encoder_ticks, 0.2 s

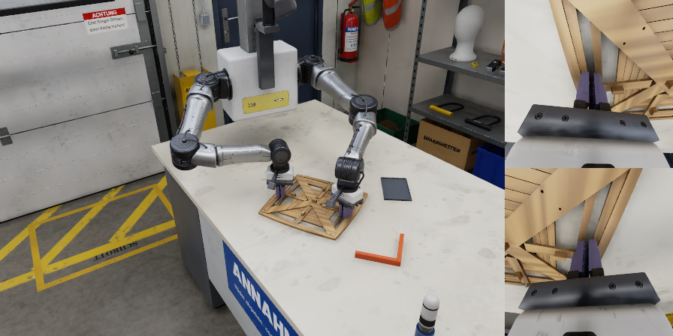R joints 73 32 -90 110 -107 86 -73, 452 -92 26, 0 0 -100, -47 -88 0, 5. L joints 81 9 -96 53 87 -79 -27, 657 62 26, 0 0 -100, -95 -31 0, 5. Torso joints 231. Base. Camera 1651 -568 896, -82 26 -51, 33 94 -6
2873,2409,1024,3299,828,3031,1219,5,2965,2155,960,2657,3032,1151,1742,5,231,0,0,2048

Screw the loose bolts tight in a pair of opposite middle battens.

2847,2423,1056,3318,813,3056,1528,6,2975,2165,941,2685,3045,1160,1543,6,229,0,0,2048
